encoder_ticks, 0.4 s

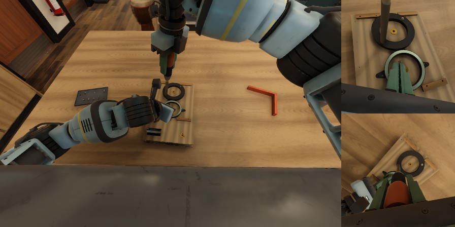R joints 125 8 -80 74 -87 95 15, 557 15 193, 1 10 -99, 78 -63 -6, 36. L joints 78 26 -67 124 25 -83 -130, 484 16 49, 58 -33 -75, -50 -87 0, 2. Torso joints 346. Base. Camera 200 0 471, 51 1 -86, 1 -100 0
3467,2140,1133,2886,1054,3131,2219,36,2938,2349,1280,3460,2330,1101,569,2,346,0,0,2048

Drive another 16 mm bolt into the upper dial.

3465,2108,1139,2812,1066,3159,1822,0,2933,2348,1272,3442,2333,1103,565,0,346,0,0,2048
